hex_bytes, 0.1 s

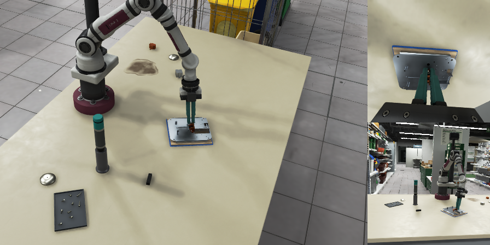R 99 1026 1243, 9 97 -23, 99 -6 13, 6. Camera 1820, 4 64 77, 100 -7 0

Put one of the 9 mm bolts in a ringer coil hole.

8057FF812800800800FFF
